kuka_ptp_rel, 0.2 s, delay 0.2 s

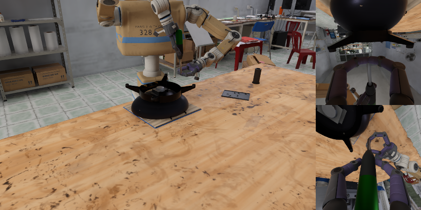R joints 118 6 -96 87 -62 20 35, 418 30 271, 12 40 -91, -84 53 12, 27, tips 0 -22 146, 0 21 146. L joints 48 48 -84 112 4 1 -37, 409 42 144, 41 -89 -17, 91 42 0, 0, tips 0 7 130, 0 -6 130. Torso joints 456. Base. Camera 1518 -424 542, -86 26 -43, 30 96 0

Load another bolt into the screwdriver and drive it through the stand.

R: PTP_REL {A1 0.34, A2 -1.49, A3 1.20, A4 0.59, A5 -2.85, A6 -2.19, A7 9.05}
R: GRIP(12.0)
